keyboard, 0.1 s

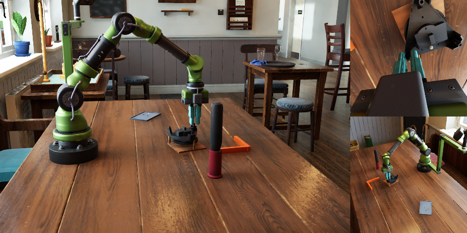R 77 400 1429, 0 100 0, -97 0 -23, 13. Camera 489, 0 26 97, 100 0 0

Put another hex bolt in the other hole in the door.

> x11
